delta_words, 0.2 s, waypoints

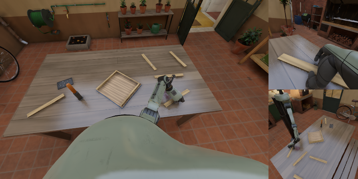R 396 817 450, 38 90 20, 54 -4 -84, 27, tips 22 24 129, 22 89 130, 8 53 90, -13 48 80. Base. Head -12 57. Camera 836, 0 84 55, 100 0 0

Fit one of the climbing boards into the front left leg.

R left 2 down 18 tipaway 0 close 1t500500500i501500500m500499500r500500500
